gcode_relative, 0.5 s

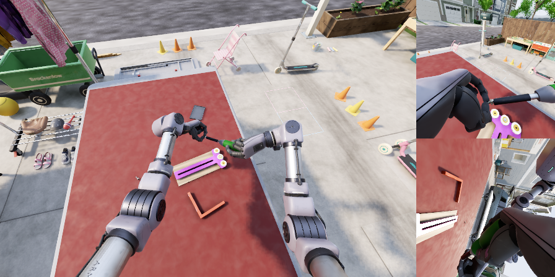R 586 -99 999, 50 75 -44, -83 56 2, 23, tips 15 26 124, 22 65 126, 5 64 125, -12 43 55, -28 40 51. L 671 16 930, -26 -58 -77, -95 30 9, 0, tips 16 -39 108, 21 -51 110, 5 -45 63, -12 -43 56, -28 -40 51. Base. Head 0 58. Camera 229 0 1627, 53 0 -85, 0 -100 0

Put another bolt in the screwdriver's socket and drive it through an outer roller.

T1 G91 G1 X-1.1 Y-0.7 Z0.6 A0.0 B0.0 C0.0 S8.5
T1 M100 (thumb) -1.0 -0.3 -0.1
T2 G91 G1 X-0.2 Y0.8 Z0.5
T2 M100 (index) 0.0 0.1 -0.9
